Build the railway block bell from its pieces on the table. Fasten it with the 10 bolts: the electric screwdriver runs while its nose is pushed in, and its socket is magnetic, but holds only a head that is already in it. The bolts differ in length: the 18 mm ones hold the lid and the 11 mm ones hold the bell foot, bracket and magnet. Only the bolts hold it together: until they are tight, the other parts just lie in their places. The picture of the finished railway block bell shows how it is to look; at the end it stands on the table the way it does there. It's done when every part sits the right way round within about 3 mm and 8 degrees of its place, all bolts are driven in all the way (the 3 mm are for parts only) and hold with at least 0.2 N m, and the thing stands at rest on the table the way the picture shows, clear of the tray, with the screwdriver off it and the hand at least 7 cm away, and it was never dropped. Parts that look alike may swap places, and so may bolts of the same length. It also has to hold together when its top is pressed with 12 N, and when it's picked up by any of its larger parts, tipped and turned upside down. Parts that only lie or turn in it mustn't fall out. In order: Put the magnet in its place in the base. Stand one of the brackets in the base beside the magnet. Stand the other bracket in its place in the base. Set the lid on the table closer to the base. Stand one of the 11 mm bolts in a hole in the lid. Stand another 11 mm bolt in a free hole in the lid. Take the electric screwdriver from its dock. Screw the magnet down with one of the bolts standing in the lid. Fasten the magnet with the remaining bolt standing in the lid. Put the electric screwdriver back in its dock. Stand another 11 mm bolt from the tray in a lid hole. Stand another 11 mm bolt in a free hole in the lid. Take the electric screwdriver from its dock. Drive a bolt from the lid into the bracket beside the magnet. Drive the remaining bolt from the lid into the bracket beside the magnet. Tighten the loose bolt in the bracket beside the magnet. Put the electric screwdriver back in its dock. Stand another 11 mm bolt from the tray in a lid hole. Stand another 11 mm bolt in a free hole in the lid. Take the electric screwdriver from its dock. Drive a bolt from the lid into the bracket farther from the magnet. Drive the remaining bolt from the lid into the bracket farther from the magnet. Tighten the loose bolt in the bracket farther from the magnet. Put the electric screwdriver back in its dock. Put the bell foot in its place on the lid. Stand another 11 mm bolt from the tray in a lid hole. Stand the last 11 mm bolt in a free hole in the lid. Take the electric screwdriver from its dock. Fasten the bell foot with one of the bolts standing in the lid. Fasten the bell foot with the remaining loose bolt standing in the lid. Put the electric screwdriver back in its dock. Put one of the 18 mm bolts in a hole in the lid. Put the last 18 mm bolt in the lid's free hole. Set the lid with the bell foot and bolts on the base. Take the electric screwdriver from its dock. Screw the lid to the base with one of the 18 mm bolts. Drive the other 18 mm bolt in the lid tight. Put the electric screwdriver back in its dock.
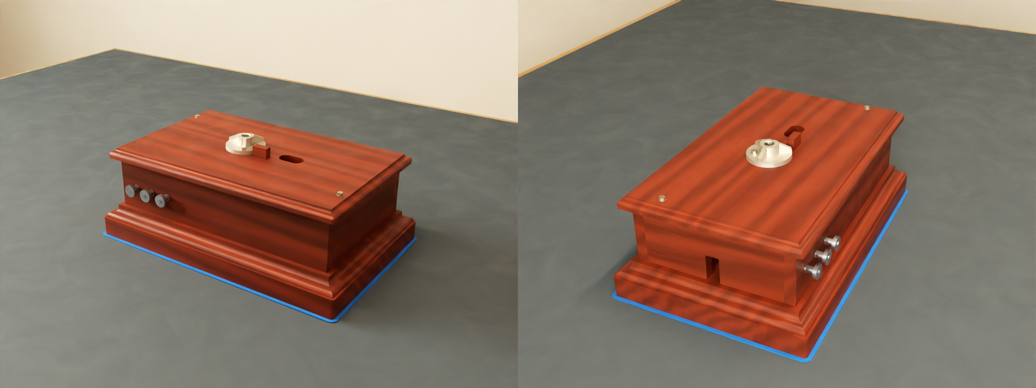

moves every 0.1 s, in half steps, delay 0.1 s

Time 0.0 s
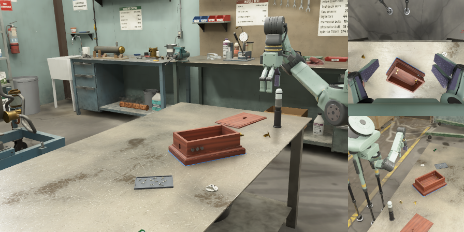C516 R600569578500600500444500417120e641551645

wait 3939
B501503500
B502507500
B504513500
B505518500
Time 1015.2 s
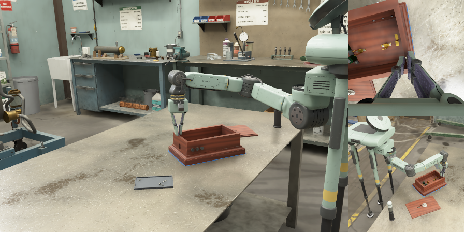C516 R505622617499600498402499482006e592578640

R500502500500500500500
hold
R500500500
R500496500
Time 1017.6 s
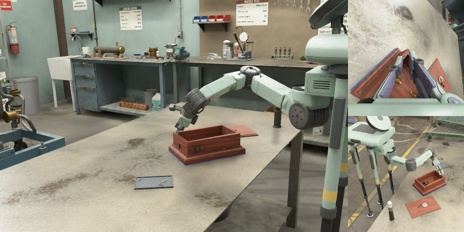C516 R506619614469567567544447573014e590566636

R501504496502548567500e473490481
R502500494504542566500e472486478
R502504494501536563500e470492478
R500508496502528550500e474488477
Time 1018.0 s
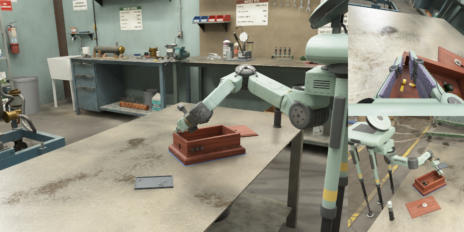C516 R506620613465549580584479550014e584565632

R501510498501520537500e477494481
R500512500501512520500e485498488
R500512500499506508500e488492491
R500510500e495486492
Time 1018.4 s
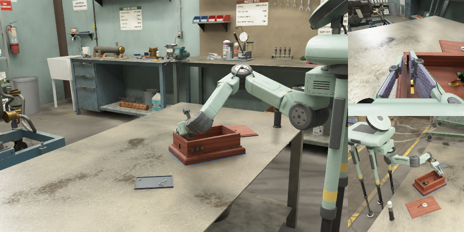C516 R506622613465541584592499538014e579564628

hold
R500504500
hold
hold
hold
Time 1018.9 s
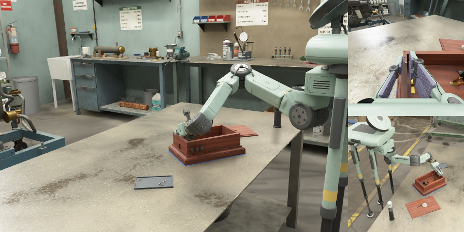C516 R506623613465541584592500538014e578562627

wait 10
R500500500500500500497
R500502500
R500504500
hold
hold
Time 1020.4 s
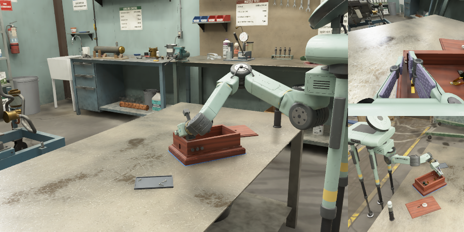C516 R506623613465541584592500538011e578562627

R500500500500500500489
hold
hold
hold
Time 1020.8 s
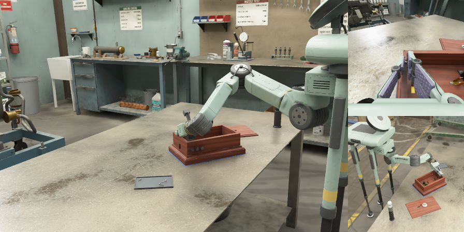C516 R506623613465541584592500538007e578562627

hold
hold
hold
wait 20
R500496500
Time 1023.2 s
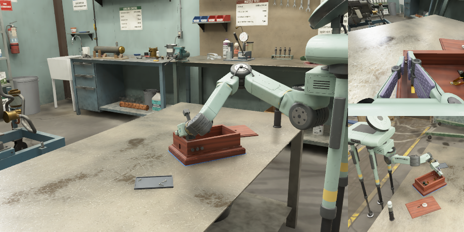C516 R506623613465541584592500538006e578562627

R502490501
R502480505498498495500e515478501
R505472515494496489500
R510466530488494480500
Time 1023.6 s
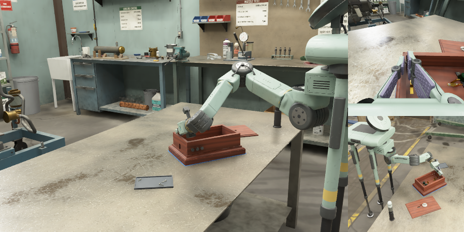C516 R507620614466543584592498539006e580560627

R518466548484490470500
R525474570478484462500e593490547
R531484587473482458500e603514555
R534498595473480459500e596524550
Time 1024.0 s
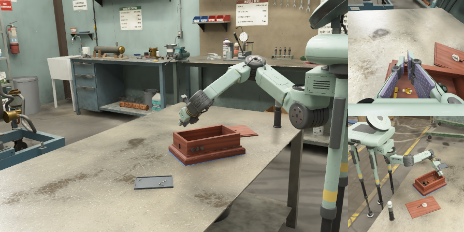C516 R511614626472562573586482549006e595555634

R535506597476478463500e583542545
R535510599477478465500
R536518602476478467500
R534520595475478469500e545526515
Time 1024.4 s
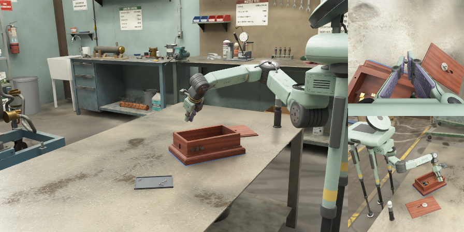C516 R519616647481581556570471565006e613562643

R535522593475476471500
R534528595474474473500
R536532595474474473500
R535538593473474475500
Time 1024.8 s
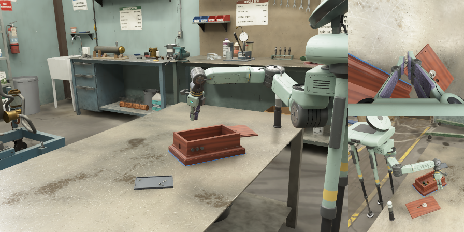C516 R526621668492593536550473582006e621568646

R533542592471472476500e478524502
R530550584470470478500
R528554577470470478500
R524556561473474481500
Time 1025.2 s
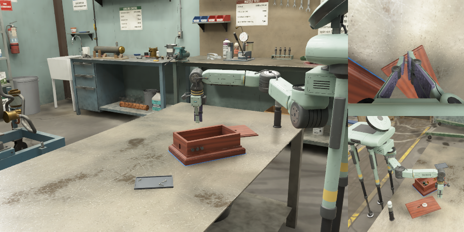C516 R533631687504599513528487595006e617574647

R516548541480480486500
R510538523487486491500
R504528512493492495500
R500518504499496497500
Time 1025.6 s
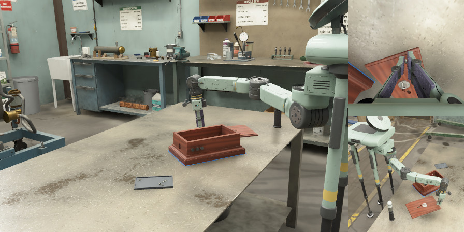C516 R536641695512599498514500599006e604582645

R500508500
hold
hold
hold
